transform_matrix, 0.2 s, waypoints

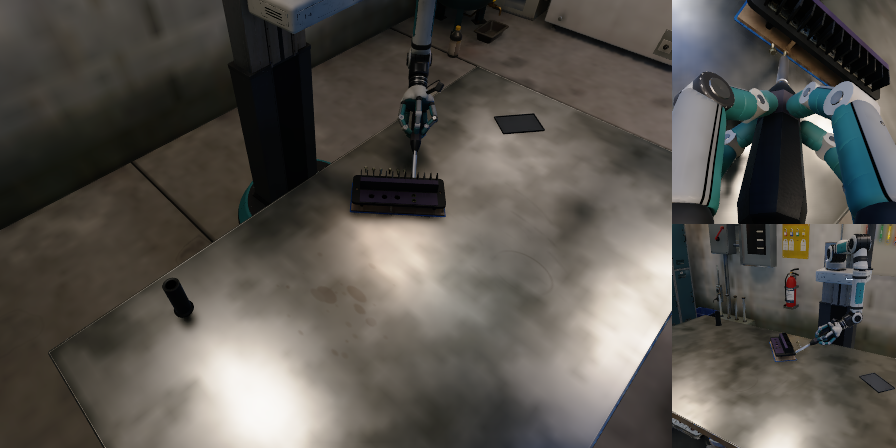R 506 71 87, 53 -68 -51, -85 -46 -27, 26, tips 0 -22 143, 17 -6 144, 8 17 143, -16 16 144, -23 -9 144. Base. Camera 1103 -917 973, -45 47 -76, 73 69 -1
matrix: 0.053 -0.847 0.529 0.506 -0.569 -0.461 -0.681 0.071 0.820 -0.265 -0.506 0.087; gripper: 0.026; thumb: 0.000 -0.022 0.143; index: 0.017 -0.006 0.144; middle: 0.008 0.017 0.143; ring: -0.016 0.016 0.144; little: -0.023 -0.009 0.144
base: 0.000 0.000 0.000

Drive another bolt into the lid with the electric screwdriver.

matrix: 0.056 -0.849 0.526 0.505 -0.573 -0.459 -0.679 0.071 0.818 -0.263 -0.512 0.088; gripper: 0.013; thumb: -0.003 0.002 0.127; index: -0.012 0.005 0.122; middle: -0.004 -0.010 0.122; ring: 0.003 -0.018 0.114; little: 0.014 0.006 0.114
